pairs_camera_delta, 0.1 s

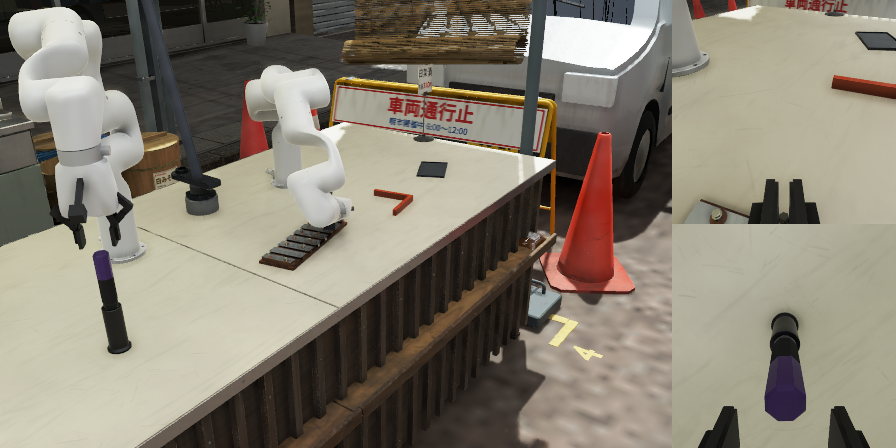R -455 20 1211, 3 91 41, -99 9 -11, 54. L 2 -48 1812, 16 -7 98, 99 3 -16, 6. Camera 757, -3 -91 -41

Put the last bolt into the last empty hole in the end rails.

R: position x=+0 y=+0 z=+0 | L: position x=-1 y=+2 z=+0 grip=-6
